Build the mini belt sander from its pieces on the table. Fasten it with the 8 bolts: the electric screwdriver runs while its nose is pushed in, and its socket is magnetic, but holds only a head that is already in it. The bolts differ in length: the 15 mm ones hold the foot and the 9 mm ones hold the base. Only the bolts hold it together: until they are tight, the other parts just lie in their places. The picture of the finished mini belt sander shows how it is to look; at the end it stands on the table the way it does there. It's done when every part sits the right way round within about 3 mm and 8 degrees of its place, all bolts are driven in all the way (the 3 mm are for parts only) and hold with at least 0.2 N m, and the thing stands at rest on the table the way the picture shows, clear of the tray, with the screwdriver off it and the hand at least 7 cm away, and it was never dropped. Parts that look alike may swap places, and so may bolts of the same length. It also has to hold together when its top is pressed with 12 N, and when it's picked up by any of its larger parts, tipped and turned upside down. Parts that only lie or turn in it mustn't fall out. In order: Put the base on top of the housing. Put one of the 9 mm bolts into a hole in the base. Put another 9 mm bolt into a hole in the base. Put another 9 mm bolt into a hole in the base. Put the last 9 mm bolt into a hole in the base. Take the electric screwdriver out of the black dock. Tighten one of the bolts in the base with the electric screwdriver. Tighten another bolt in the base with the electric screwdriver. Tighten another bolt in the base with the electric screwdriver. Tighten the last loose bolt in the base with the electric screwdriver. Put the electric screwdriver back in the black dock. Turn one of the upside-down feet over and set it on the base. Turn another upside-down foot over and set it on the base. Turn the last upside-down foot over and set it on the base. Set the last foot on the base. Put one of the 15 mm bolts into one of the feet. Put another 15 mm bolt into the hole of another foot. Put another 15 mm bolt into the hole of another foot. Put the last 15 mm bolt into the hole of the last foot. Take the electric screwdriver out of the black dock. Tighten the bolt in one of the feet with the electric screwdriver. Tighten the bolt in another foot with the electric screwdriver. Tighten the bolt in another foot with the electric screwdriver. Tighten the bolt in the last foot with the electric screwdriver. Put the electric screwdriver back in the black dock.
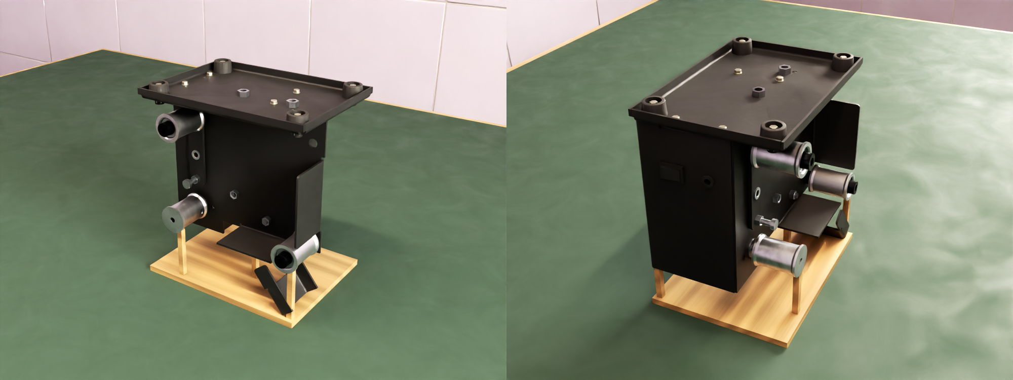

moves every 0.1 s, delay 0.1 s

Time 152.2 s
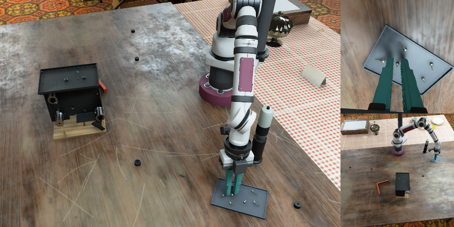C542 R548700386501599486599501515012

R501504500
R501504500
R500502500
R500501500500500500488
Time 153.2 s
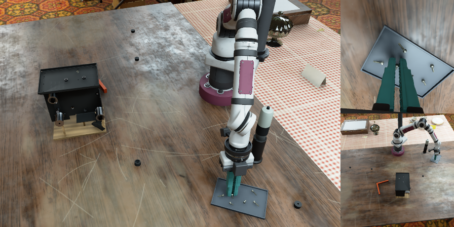C542 R548701386502599487599500515006

R500493501
R500491500
R500494500
hold
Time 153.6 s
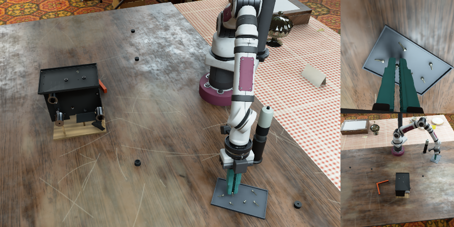C542 R548699386501599487599501515006

hold
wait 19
R500497500
R499490500500499500500
R496481500501498501500
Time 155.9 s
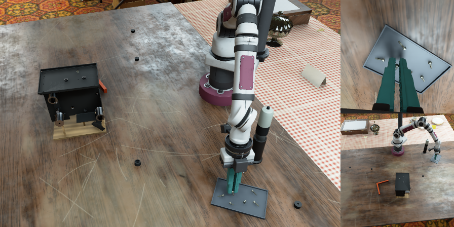C542 R548698386501599487599501515006

R491469503502496503500
R486459506502495504500
R481455510502494505500
R478455514503493506500
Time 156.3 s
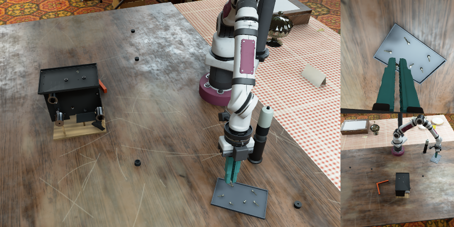C542 R544685387499599488598504520006

R476454518504493507500
R474455522505494507500
R471457524505495508500
R470460525505495509500
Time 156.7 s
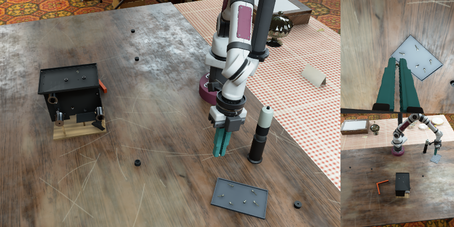C542 R535665395491599491595511530006

R470463527506495509500
R470466529506495509500
R467471532507495510500
R463476533508495512500
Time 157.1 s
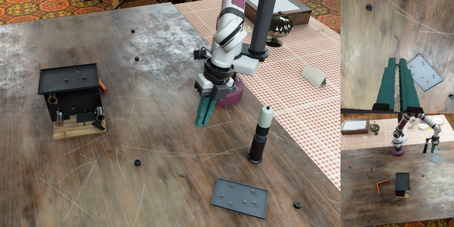C542 R522649406480598496590520538006

R460482534509494513500
R457487535509493513500
R456490534510493513500
R456492533512493514500
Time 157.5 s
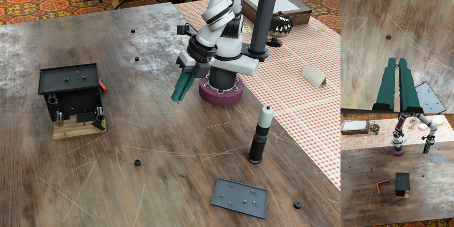C542 R506641421464593504582530549006

R455494532513492515500
R454496531513491514500
R455497530514491514500
R456497528515490514500
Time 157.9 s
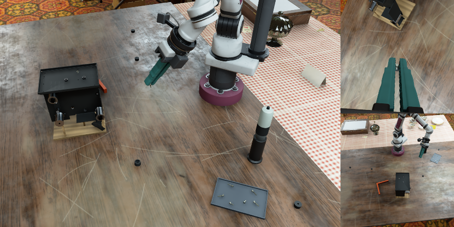C542 R487638435447584513569534564006

R454496527516490514500
R452497526517490514500
R451501526517489514500
R451504524517489513500
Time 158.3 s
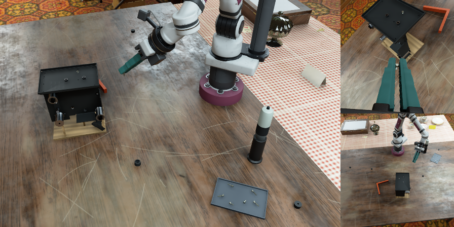C542 R467637447430568522553529580006

R449504521518489513500
R449505517518489512500
R453511514517489511500
R460516511515490509500
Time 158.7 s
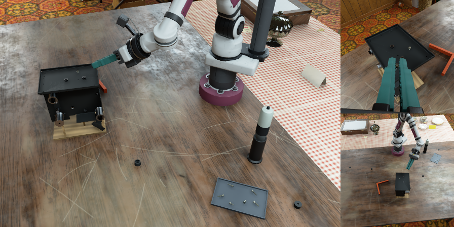C542 R445639456416549525535514593006

R469520508512492507500
R479521506508494504500
R490518503
R497514501
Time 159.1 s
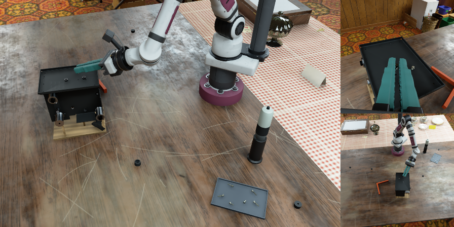C542 R432646460409536522524500597006

R500507501500499500500
hold
hold
hold
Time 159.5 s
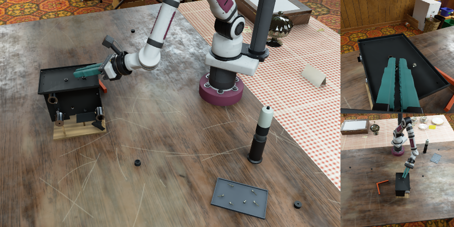C542 R431650461409536521522499598006

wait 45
R500501500
R500502500
R500503500
R500503500
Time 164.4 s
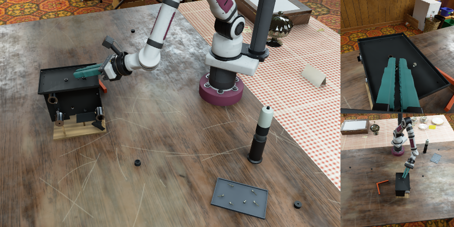C542 R431650460409536521522499598006

R500502500
R500502500
R501502500
R500502500
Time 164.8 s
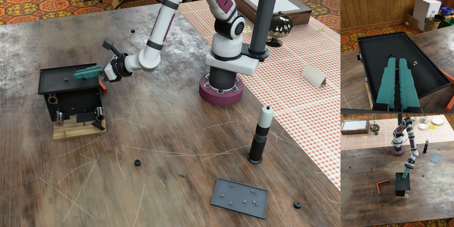C542 R431651460409536521522499598006

hold
R500502500
R501503500
hold
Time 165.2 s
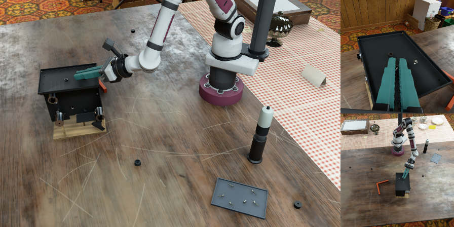C542 R431652460409535521522500598006

hold
hold
hold
hold
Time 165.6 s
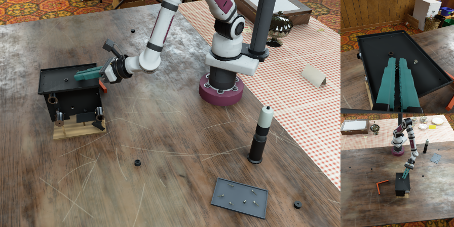C542 R431652460409535521522500598006

hold
hold
hold
hold
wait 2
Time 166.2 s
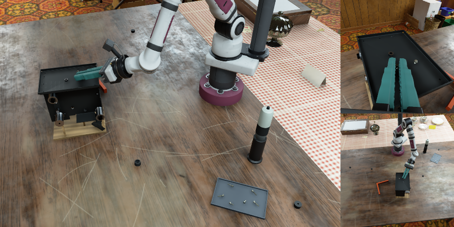C542 R431652460409535521522500598006

hold
hold
hold
hold
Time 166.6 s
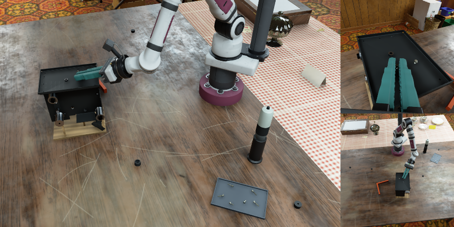C542 R431652460409535521522500598006

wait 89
R500501500
R500501500500500500515
R500500500500500500506
hold
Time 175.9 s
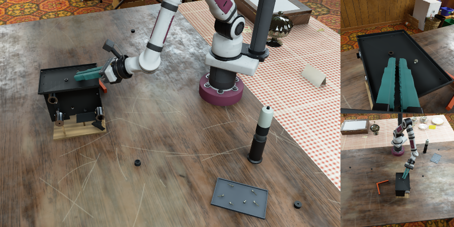C542 R431653460409535521522499598006

hold
R500497500
R500490500
R503483497502501499500
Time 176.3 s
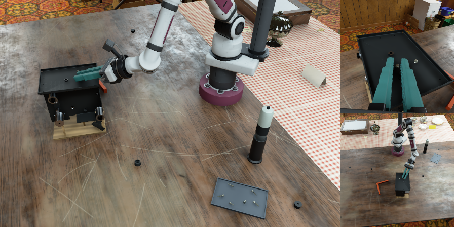C542 R431652460409536521522499598012

R514476491504502497500
R526474485507503494500
R535478479509503491500
R542485475509502488500
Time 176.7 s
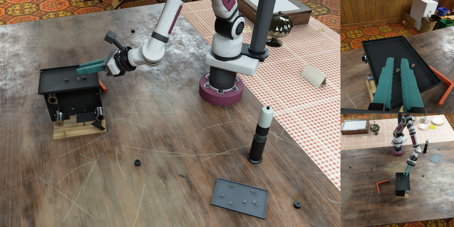C542 R437643457411538525524493597012

R546492474509500485500
R547496474508499483500
R545499473507498482500
R544501472507496481500
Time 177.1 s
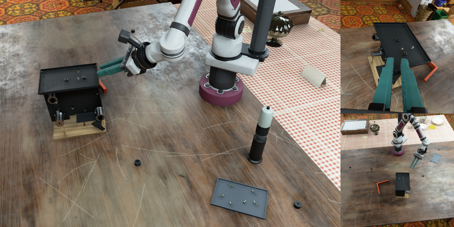C542 R456638446421552532522476595012

R544504472506495481500
R544506471505494481500
R543505470504493481500
R542504469503492481500
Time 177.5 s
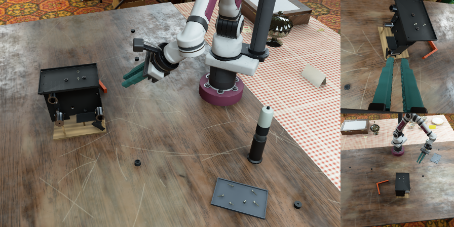C542 R475639434435569532507463593012

R541505468502492482500
R541507467502491482500
R542510468501490482500
R542512469500489483500
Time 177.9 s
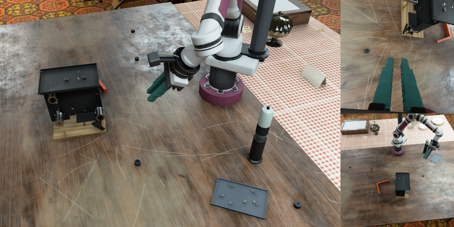C542 R492641420451582528486460591012

R541514469500488484500
R540517469500488484500
R541520470500488484500
R539522471499489486500
